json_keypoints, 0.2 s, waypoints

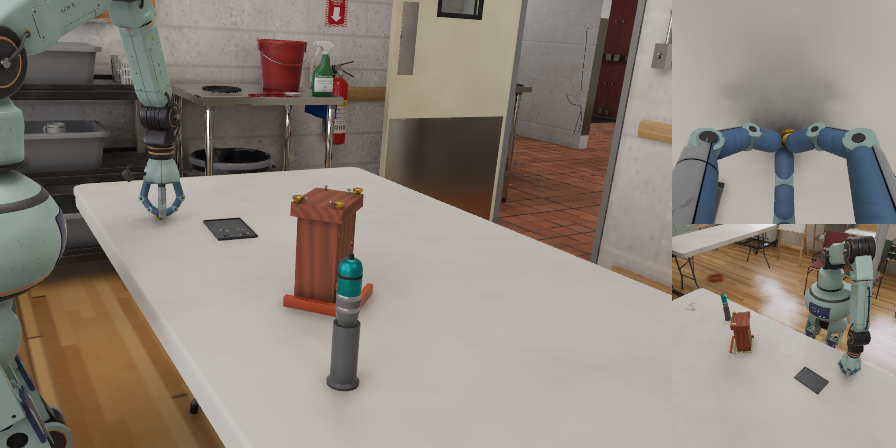R 388 331 11, 0 0 -100, 27 96 0, 7, tips 0 -12 133, 10 5 132, -10 6 133. Base. Camera -50 -1214 494, 50 81 -29, 86 -51 6
{"arm": {"points": [387.3, 331.2, 130.5, 384.0, 318.2, 10.6, 391.2, 343.8, 10.5], "thumb": [0.0, -11.5, 132.5], "index": [9.5, 5.5, 132.0], "middle": [-9.7, 5.8, 133.1]}, "base": [0.0, 0.0, 0.000]}

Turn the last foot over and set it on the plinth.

{"arm": {"points": [387.3, 331.3, 132.0, 383.8, 317.8, 12.1, 391.3, 344.2, 12.0], "thumb": [0.0, -12.6, 132.5], "index": [11.1, 6.5, 133.0], "middle": [-10.6, 6.3, 132.6]}, "base": [-0.1, 0.1, 0.000]}
